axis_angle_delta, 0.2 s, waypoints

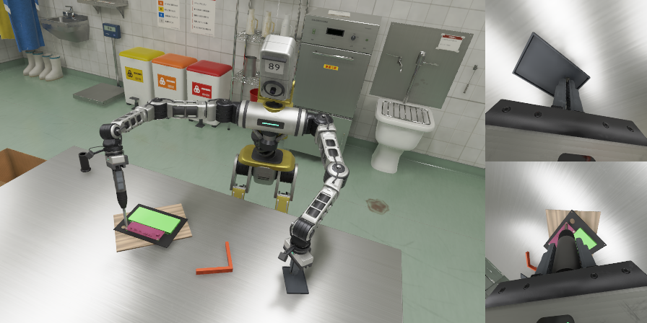R 491 -528 182, 34 23 -91, -65 -64 -40, 38. L 589 181 15, -1 2 -100, -79 -61 0, 4. Base. Camera 1436 53 986, -84 -10 -53, -17 98 9

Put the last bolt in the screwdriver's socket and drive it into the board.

right position: -0.1 0.0 0.1; rotation: 0.57 -0.82 -0.01 0.1; gripper: 2.8
left position: 0.1 -0.2 0.1; rotation: -0.98 -0.14 -0.11 0.1; gripper: 0.7
base: 0.0 0.0 0.0
